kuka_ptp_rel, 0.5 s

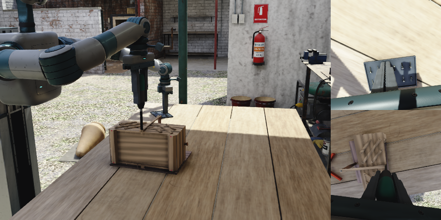R joints 92 31 -75 102 -85 105 -88, 588 -137 1040, 0 0 -100, -34 -94 0, 32. L joints 63 79 -80 88 -95 73 -136, 494 638 777, -1 0 -100, 57 -82 -1, 2. Torso joints 669. Base. Camera 962 -1292 1329, -23 94 -26, 97 23 -2

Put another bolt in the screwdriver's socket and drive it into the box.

R: PTP_REL {A1 -0.03, A2 0.01, A3 0.00, A4 0.06, A5 -0.01, A6 -0.02, A7 0.05}
R: GRIP(22.5)
L: PTP_REL {A1 3.86, A2 0.33, A3 5.38, A4 2.86, A5 11.88, A6 7.23, A7 7.77}
L: GRIP(0.2)
